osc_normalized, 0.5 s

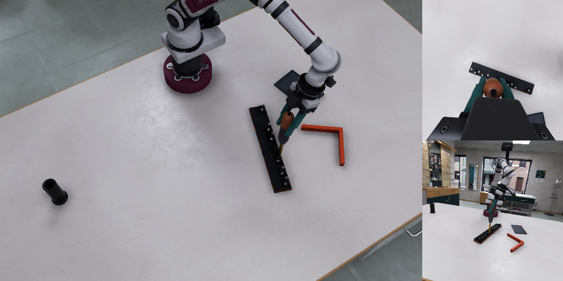R 440 77 188, 0 -34 -94, -100 6 -2, 32. Camera 888 -409 1184, -44 25 -86, 50 86 -1

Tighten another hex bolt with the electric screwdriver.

[-0.217, 0.070, -0.004, -0.102, -0.305, 0.007, 0.99]
